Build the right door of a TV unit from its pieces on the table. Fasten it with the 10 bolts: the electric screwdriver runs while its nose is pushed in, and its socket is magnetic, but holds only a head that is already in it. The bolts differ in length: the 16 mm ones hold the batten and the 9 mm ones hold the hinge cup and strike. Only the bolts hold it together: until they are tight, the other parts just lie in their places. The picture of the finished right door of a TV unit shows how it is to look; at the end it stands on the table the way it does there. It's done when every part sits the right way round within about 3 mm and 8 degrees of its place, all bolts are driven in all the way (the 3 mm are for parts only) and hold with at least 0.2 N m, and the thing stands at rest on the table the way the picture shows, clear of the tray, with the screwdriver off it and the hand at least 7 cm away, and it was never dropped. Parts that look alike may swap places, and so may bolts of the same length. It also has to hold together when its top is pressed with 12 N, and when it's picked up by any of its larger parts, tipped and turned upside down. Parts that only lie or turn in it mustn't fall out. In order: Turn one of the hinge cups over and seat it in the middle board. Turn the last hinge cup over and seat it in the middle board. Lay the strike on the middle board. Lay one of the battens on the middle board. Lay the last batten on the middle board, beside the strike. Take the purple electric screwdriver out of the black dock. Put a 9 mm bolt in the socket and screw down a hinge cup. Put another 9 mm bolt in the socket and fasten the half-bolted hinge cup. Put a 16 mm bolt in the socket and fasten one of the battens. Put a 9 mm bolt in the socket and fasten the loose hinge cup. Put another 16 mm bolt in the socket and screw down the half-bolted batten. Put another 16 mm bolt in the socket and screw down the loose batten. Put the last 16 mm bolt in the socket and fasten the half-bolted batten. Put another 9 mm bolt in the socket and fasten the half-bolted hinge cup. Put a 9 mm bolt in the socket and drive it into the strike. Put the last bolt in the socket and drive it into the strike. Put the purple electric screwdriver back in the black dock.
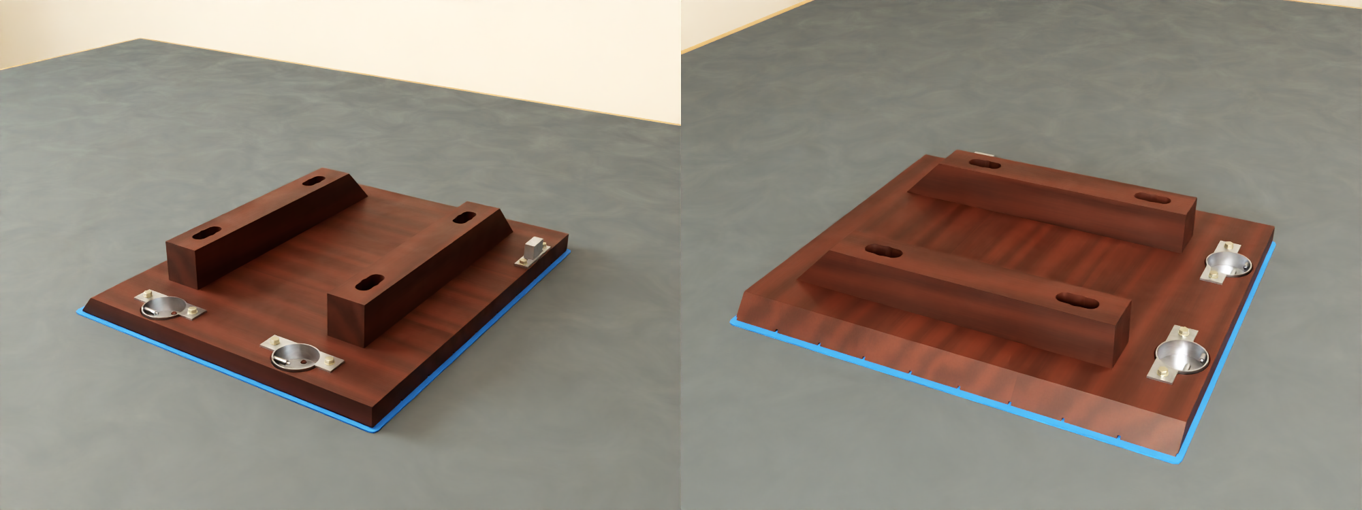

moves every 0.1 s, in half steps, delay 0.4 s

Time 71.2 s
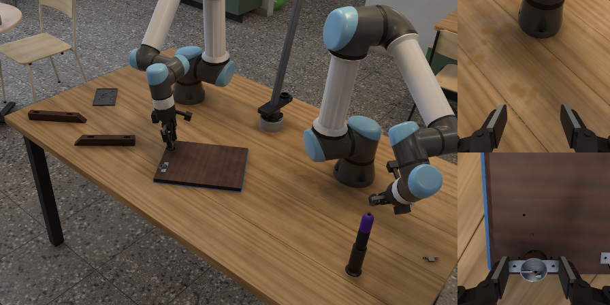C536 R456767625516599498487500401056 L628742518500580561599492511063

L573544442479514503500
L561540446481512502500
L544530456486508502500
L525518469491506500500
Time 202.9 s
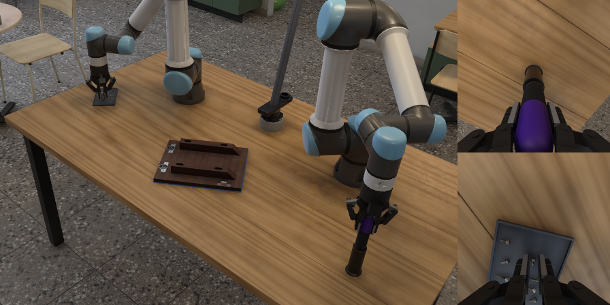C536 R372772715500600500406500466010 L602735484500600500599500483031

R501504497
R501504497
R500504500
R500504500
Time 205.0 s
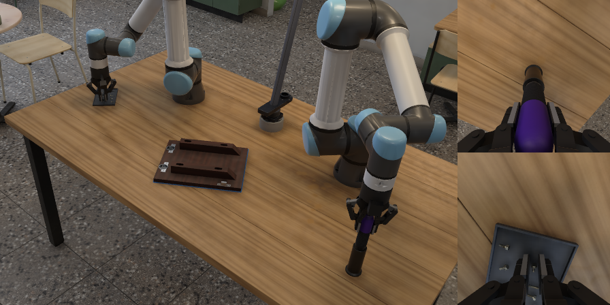C536 R372774715500600500406500465010 L602735484500600500599500483031

hold
hold
hold
R500500500500500500508
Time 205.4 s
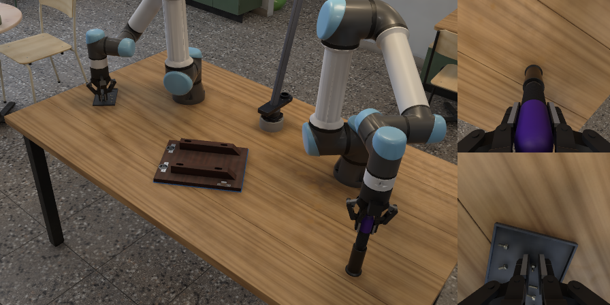C536 R372774715500600500406500465010 L602735484500600500599500483031

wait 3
R502500495500504500500
R504500489500506500500
R506500484500506500500
R508500483500508500514
R508502488500506500505
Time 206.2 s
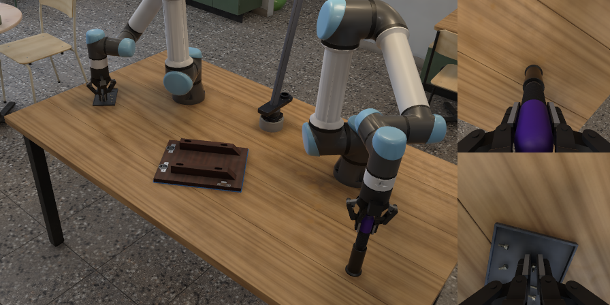C536 R372774715500600500406500465007 L602735484500600500599500483031

R506502493500504500500
hold
hold
hold
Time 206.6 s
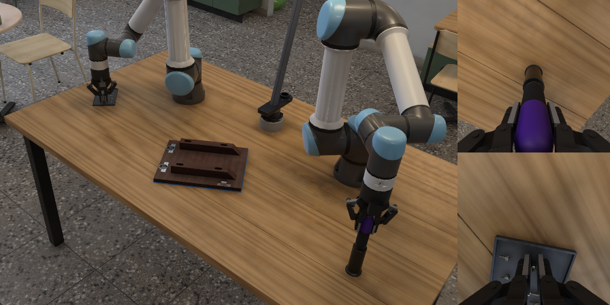C536 R373774711500600500404500471013 L602735484500600500599500483031

hold
R498500501
R497498503
R496492511
R494486516
R492486517
R495488513
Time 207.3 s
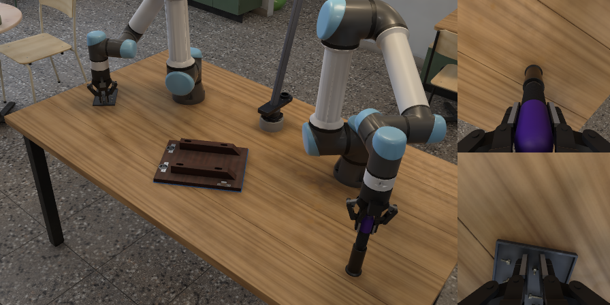C536 R374774711500600500404500471012 L602735484500600500599500483031

R497494508
hold
hold
hold
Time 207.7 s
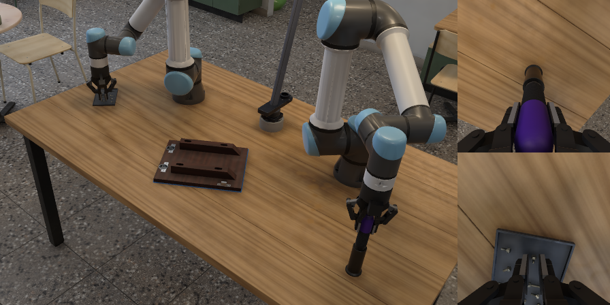C536 R372772714500600500404500471012 L602735484500600500599500483031

hold
hold
hold
hold
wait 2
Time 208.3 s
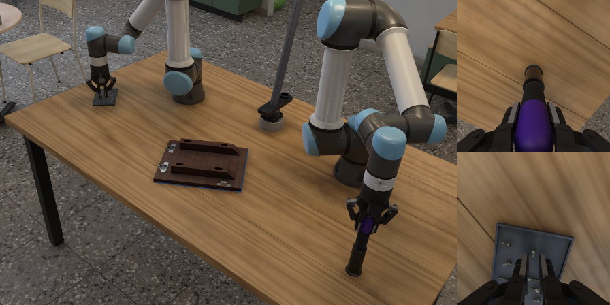C536 R372771715500600500404500471012 L602735484500600500599500483031

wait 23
R501500502500500500497
R501502502
R499504503
R499506503500498500500
R499508503
R501508502
R501508502
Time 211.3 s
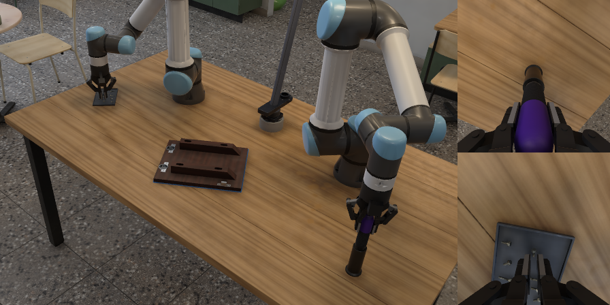C536 R372772715500600500404500471008 L602735484500600500599500483031

R500508500
R500508500
hold
R498502501
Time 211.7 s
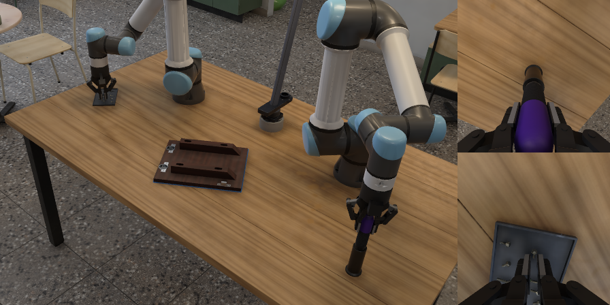C536 R372773716500600500404500471008 L602735484500600500599500483031

hold
hold
R500502500501500502493
hold
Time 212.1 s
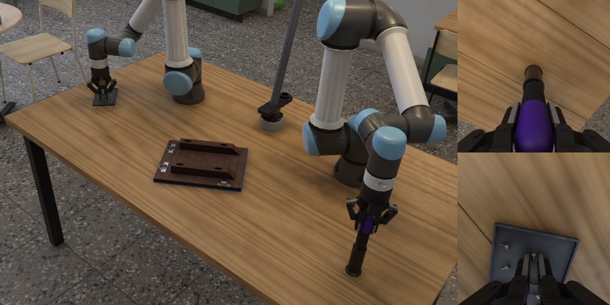C536 R372774716500600500404500471008 L602735484500600500599500483031

R500502500500500500500
R500502500
hold
hold
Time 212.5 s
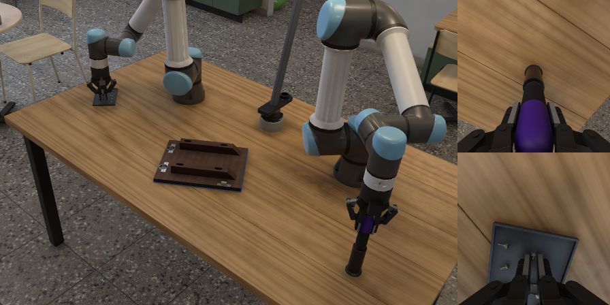C536 R372774716500600501404500471001 L602735484500600500599500483031

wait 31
R500498500 L500496500
R500492500 L500490500
R503484492497496499500 L500474500
R511480475496488495500 L502456499
R522480452491478489500 L503436501
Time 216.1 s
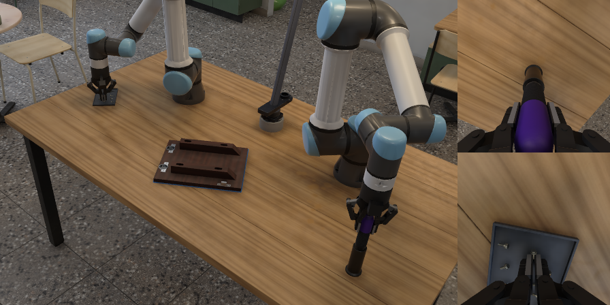C536 R372774716500600500404500471002 L602735484500600500599500483031

R533480428485466483500 L503422503
R539480412484458479500 L503416501
R544478405481452478500 L500412500
R548478403478450475500 L492418506
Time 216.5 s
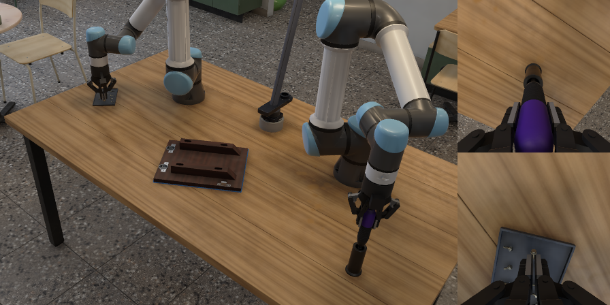C536 R374771712502600498407501464002 L602729484500600500599500483031

R545478407478452475500 L481434515501500502500
R544476403478450475500 L463456530503500505500
R540476405478450475500 L445480547503500507500
R539476403479450474500 L430494563502500508500
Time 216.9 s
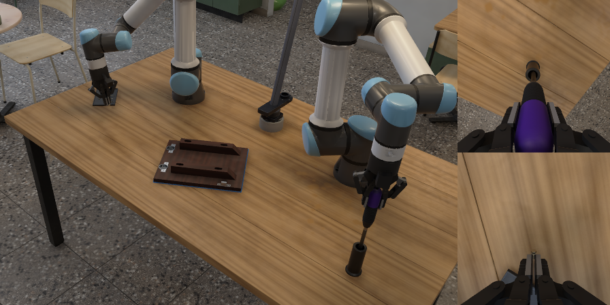C536 R382767693518598490423508436002 L602711485500600500599500483031

R541480407479452474500 L427506571501500511500
R540480420481460478500 L428510573501500511500
R539478440485470483500 L429510570502500510500
R529476462491480489500 L427508571502500510500
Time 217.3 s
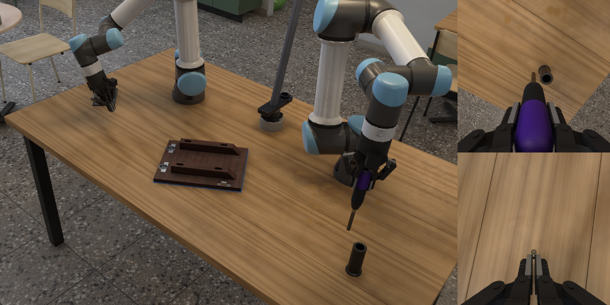C536 R391761672540591487454507411002 L592703493497600501599503483031

R519480480495490494500 L426506569503500512500
R510488493 L427504571503500512500
R504496498 L427506575503500512500
L428506577501500511500
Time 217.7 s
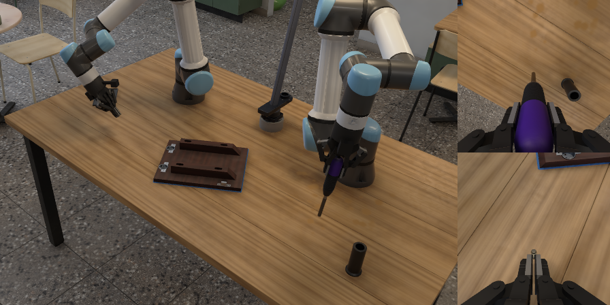C536 R399757657555583490480501402002 L577705509490599502598510483031

L427506575501500511500
L424506574502500510500
L423506573503502512500
L423504573503502512500
